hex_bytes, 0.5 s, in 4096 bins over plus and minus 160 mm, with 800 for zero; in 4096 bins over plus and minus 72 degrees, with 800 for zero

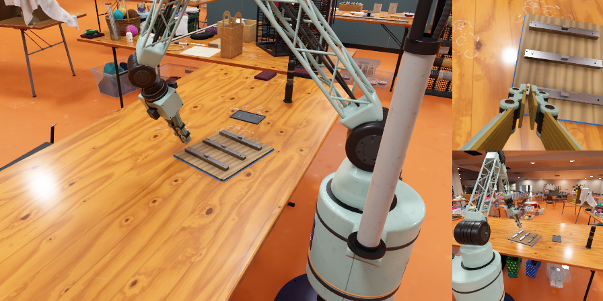R -151 642 1208, 31 88 36, 75 0 -66, 5. Base. Camera 728, 0 50 87, 100 -1 0

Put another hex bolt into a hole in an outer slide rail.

7D77FB860800800800FF4800800800
